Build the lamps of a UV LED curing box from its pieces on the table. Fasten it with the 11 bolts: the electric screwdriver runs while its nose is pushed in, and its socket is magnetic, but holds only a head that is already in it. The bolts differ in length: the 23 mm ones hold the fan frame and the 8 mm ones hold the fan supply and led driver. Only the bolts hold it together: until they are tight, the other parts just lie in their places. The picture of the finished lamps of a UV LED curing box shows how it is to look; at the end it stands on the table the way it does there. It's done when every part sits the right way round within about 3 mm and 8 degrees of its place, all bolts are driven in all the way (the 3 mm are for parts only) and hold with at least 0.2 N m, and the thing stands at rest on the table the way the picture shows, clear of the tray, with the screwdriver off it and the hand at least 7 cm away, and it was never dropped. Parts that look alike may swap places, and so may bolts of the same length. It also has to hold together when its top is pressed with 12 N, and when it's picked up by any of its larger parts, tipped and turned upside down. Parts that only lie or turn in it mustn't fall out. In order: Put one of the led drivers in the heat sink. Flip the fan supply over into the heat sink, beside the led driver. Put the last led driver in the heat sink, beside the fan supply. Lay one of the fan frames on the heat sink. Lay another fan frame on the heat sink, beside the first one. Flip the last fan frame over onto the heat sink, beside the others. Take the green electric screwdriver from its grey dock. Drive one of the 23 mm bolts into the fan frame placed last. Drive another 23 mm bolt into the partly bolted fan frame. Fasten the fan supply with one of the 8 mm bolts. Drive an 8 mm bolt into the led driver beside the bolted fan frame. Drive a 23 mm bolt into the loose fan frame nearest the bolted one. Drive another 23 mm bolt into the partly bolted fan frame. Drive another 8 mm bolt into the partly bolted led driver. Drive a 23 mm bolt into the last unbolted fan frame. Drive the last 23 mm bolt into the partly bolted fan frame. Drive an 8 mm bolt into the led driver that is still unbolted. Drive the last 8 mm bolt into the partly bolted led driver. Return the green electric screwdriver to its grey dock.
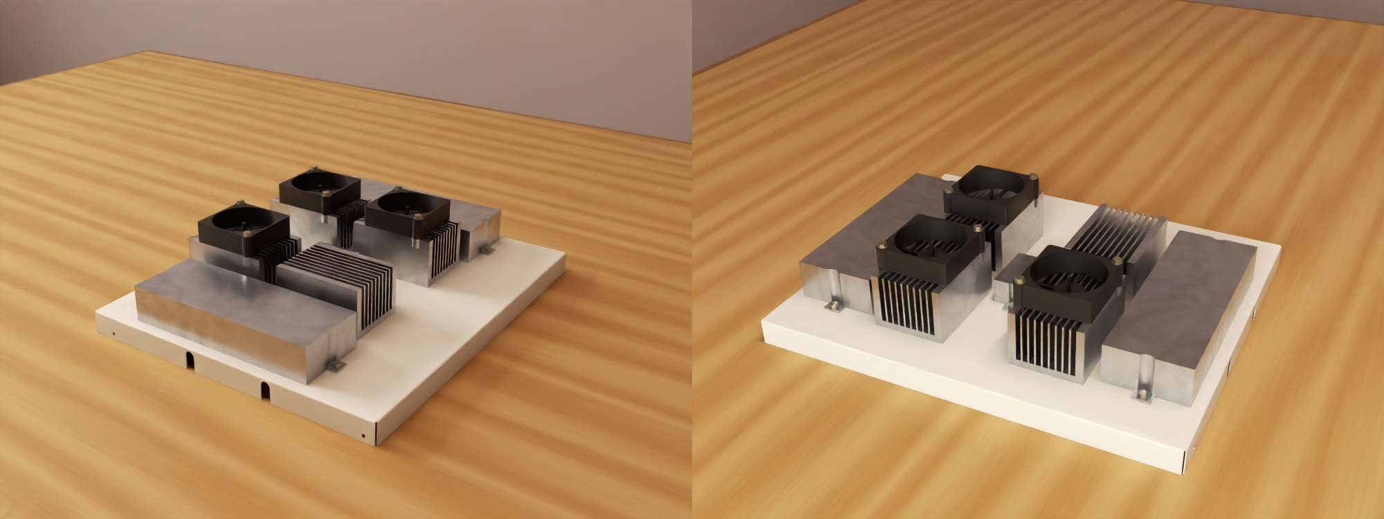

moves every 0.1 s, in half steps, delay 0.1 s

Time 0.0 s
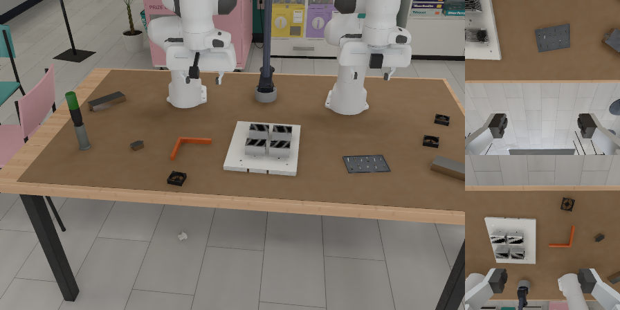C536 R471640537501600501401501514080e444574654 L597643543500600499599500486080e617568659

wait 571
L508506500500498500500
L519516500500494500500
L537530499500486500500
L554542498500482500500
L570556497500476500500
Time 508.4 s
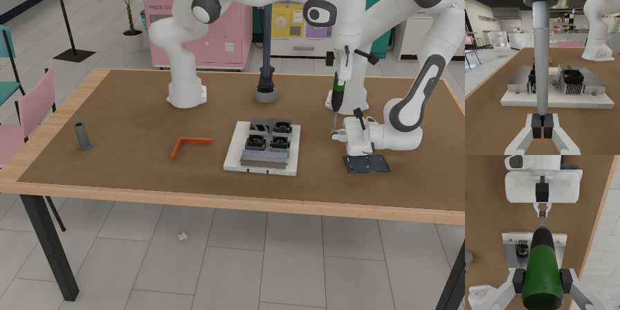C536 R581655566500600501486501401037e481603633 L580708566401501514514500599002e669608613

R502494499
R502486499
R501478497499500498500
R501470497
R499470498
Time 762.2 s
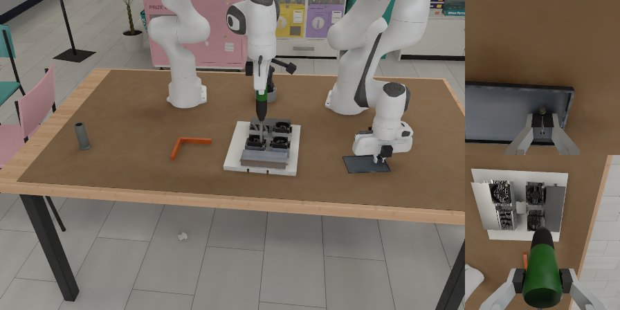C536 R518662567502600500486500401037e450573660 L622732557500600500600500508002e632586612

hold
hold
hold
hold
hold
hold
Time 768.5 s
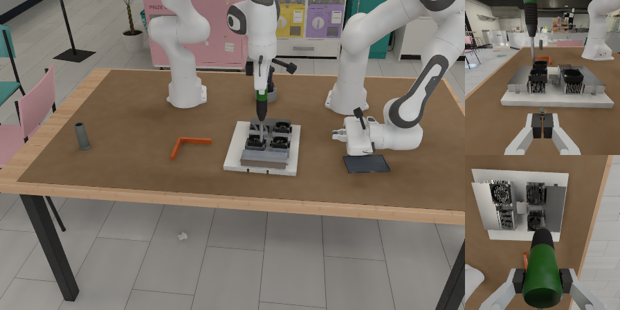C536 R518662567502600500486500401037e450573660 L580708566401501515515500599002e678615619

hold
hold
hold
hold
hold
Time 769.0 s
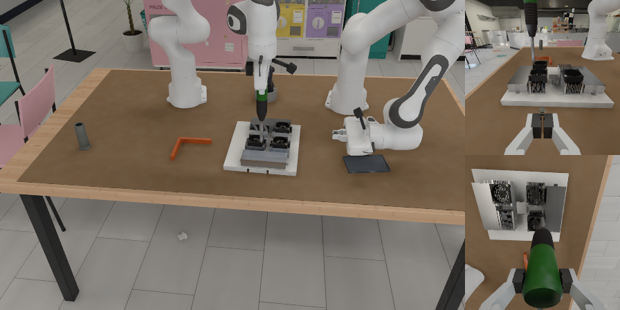C536 R518662567501600500486500401037e450573660 L580708566401501515515500599002e678615619

hold
hold
hold
hold
hold
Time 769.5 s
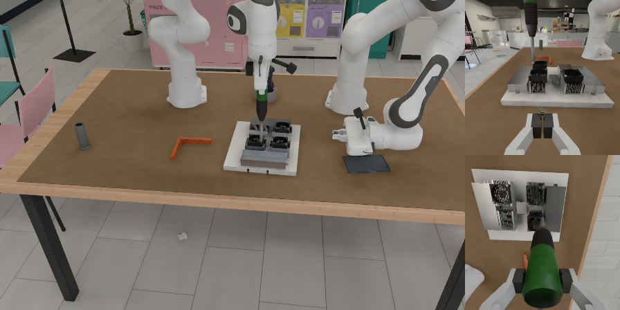C536 R518662567501600500486500401037e450573660 L580708566401501515515500599002e678615619

hold
hold
hold
hold
hold
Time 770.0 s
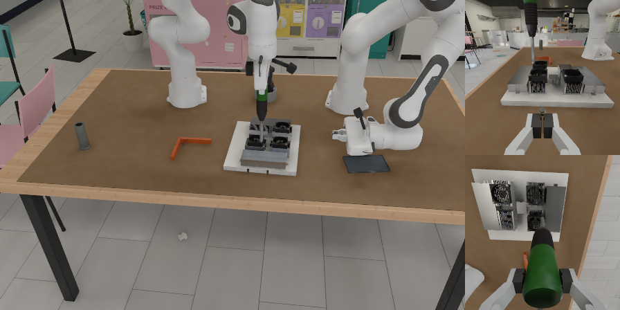C536 R518662567501600500486500401037e450573660 L580708566401501515515500599002e678615619

hold
hold
hold
hold
hold
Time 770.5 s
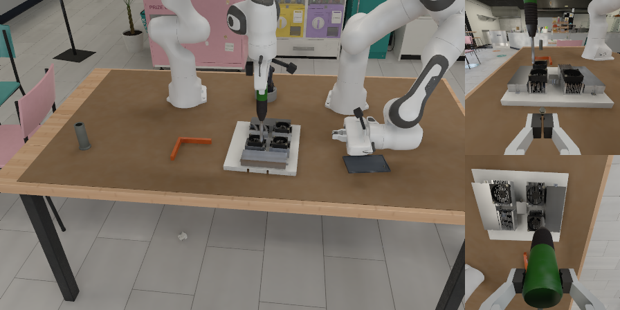C536 R518662567501600500486500401037e450573660 L580708566401501515515500599002e678615619

hold
hold
hold
hold
hold
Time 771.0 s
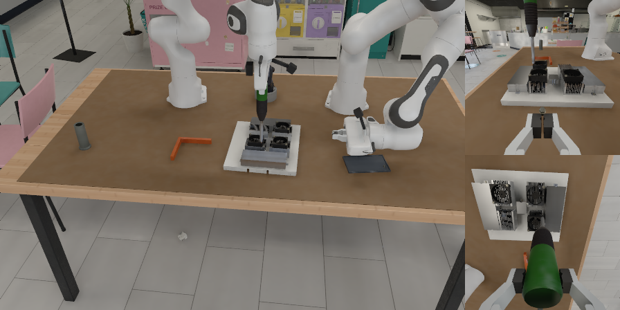C536 R518662567501600500486500401037e450573660 L580708566401501515515500599002e678615619

R500502500
R500504500
R499506498
R499508498
hold
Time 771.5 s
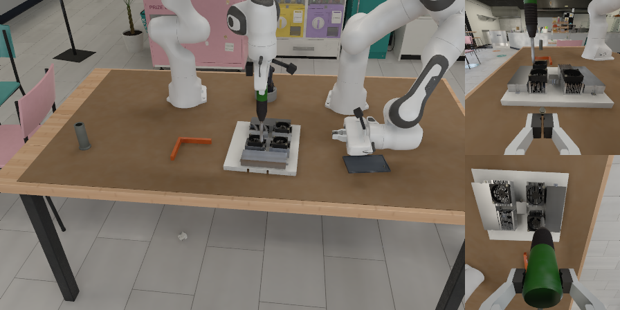C536 R518662567501600500486500401037e450573659 L580708566401501515515500599002e678615619

R500506500
hold
R498506501
hold
R497506499
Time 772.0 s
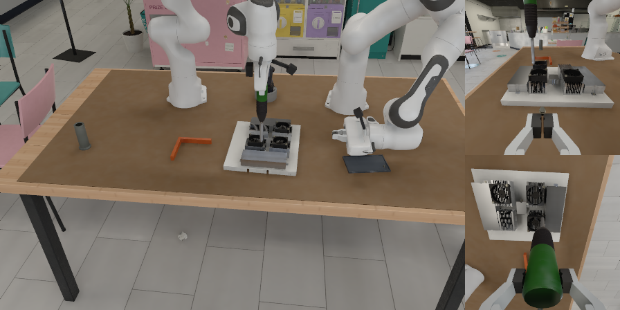C536 R518662567502600500486500401037e450573659 L580708566401501515515500599002e678615619

hold
hold
R500506500
hold
hold
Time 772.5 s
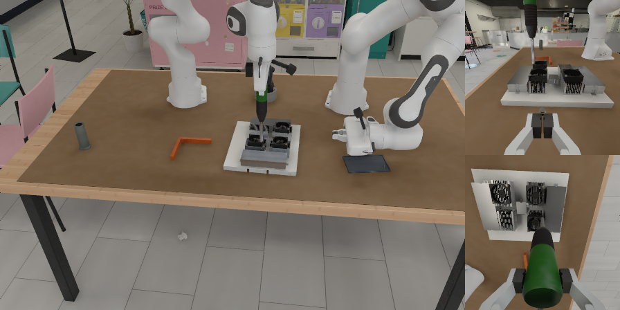C536 R518663567502600500486501401037e450573659 L580708566401501515515500599002e678615619

hold
hold
R499506498
hold
R500506500
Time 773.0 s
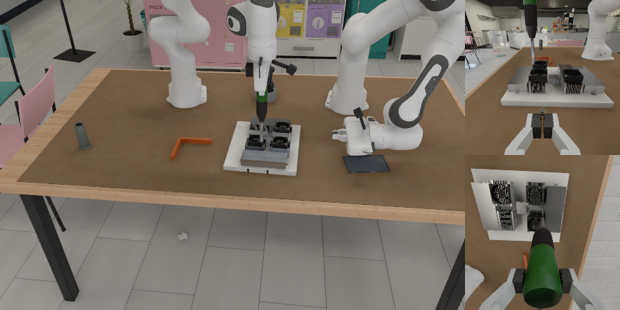C536 R518663567502600501486501401037e450573659 L580708566401501515515500599002e678615619

hold
hold
hold
hold
hold
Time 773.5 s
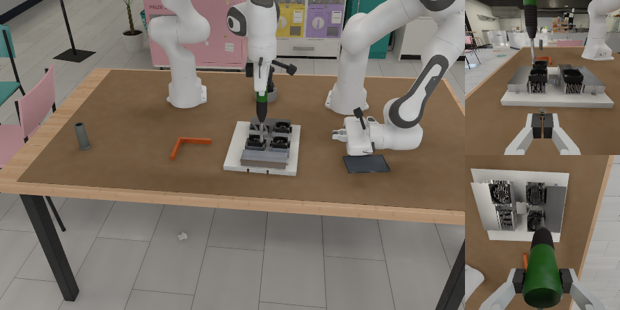C536 R518663567502600500486501401037e450573659 L580708566401501515515500599002e678615619

hold
hold
hold
hold
hold
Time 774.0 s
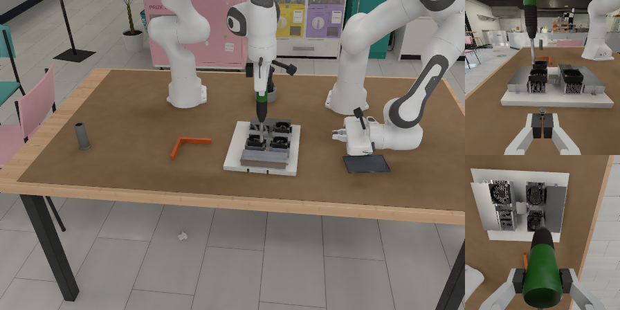C536 R518663567502600500486501401037e450573659 L580708566401501515515500599002e678615619

hold
hold
hold
hold
hold
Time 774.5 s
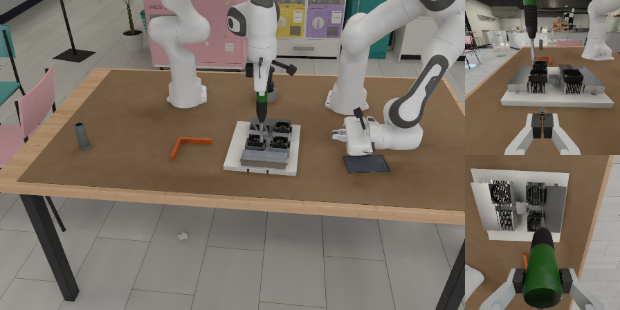C536 R518663567502600500486501401037e450573659 L580708566401501515515500599002e678615619

hold
hold
R497506499
hold
R498508501
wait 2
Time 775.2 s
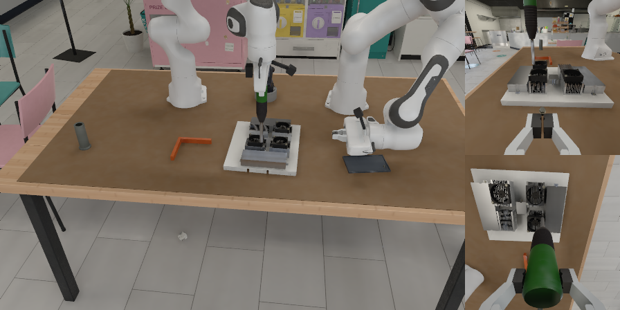C536 R518663567502600500486501401037e450573659 L580708566401501515515500599002e678615619

R499506498
R499508498
hold
hold
hold
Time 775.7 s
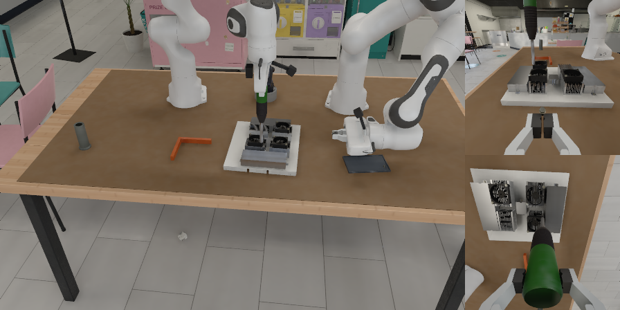C536 R518664567502600501486501401037e450574658 L580708566401501515515500599002e678615619

R498508501
hold
hold
hold
hold
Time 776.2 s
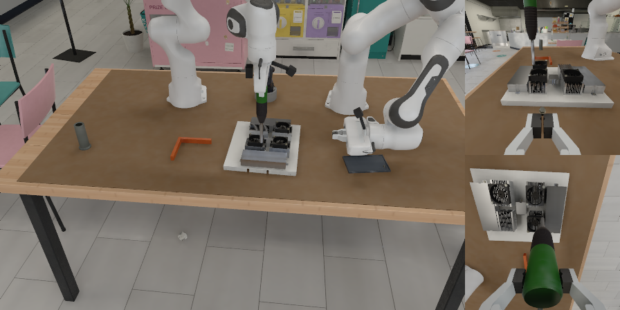C536 R518664567502600500486501401037e450573659 L580708566401501515515500599002e678615619

hold
hold
R500508500
hold
hold
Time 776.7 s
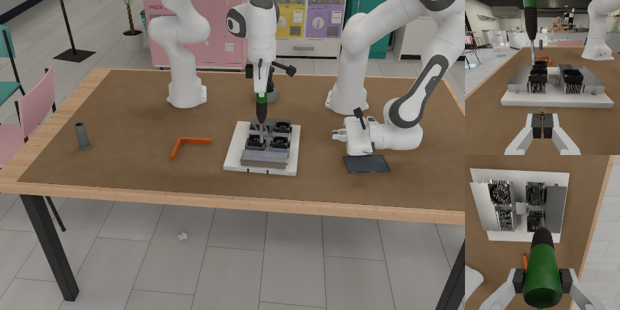C536 R518664567502600500486501401037e450574658 L580708566401501515515500599002e678615619

R498508501
hold
hold
hold
R499508498
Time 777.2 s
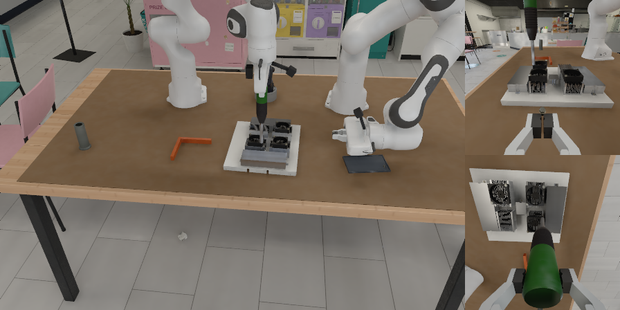C536 R518664567502600500486500401037e450574658 L580708566401501515515500599002e678615619

hold
hold
hold
hold
hold
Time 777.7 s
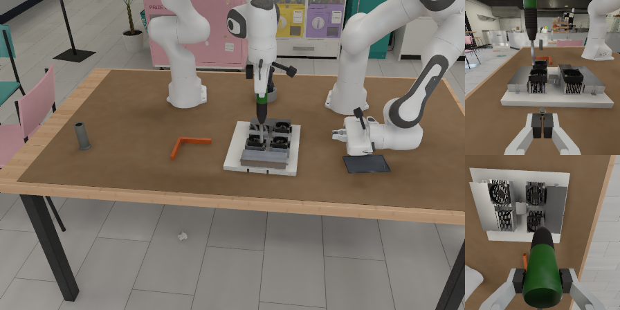C536 R518664567502600501486501401037e450574658 L580708566401501515515500599002e678615619

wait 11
R498504501
R498498501
R498492501
R498490501
R497486503
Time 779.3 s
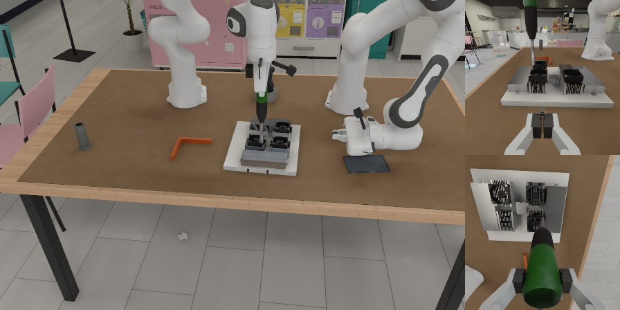C536 R518663567502600500486501401037e450573659 L580708566401501515515500599002e678615619

R490480514
R482480531
R471488547
R463494557
R463498551
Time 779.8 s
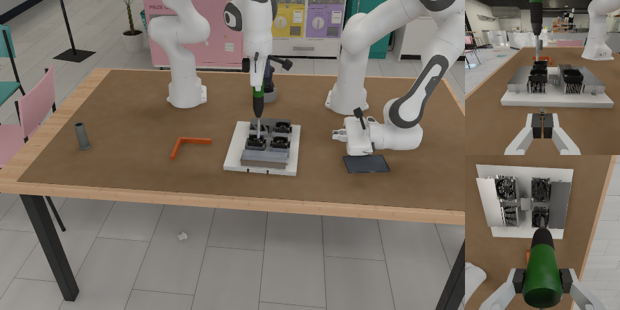C536 R514661573502600500486500401037e450571668 L580708566401501515515500599002e678615619

R473500535
R486498517
hold
hold
R500498500
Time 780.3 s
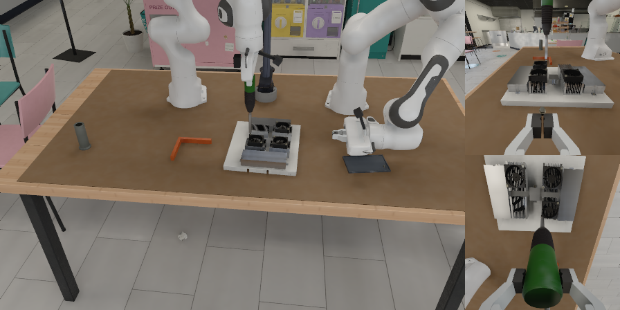C536 R508661581502600500485500401037e450570679 L580708566401501515515500599002e678615619

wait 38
R501498502
R501500502
R501502502
R500504500
R499506498
